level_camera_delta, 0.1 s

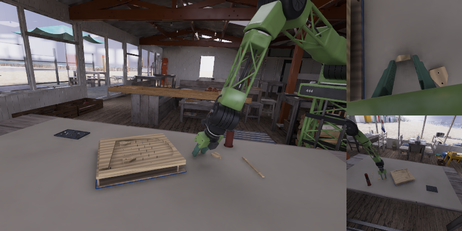R 134 372 715, -26 87 42, 85 0 53, 42. Base. Camera 379, 1 26 96, 100 -5 0

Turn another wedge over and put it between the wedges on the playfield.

R500498500499500499501
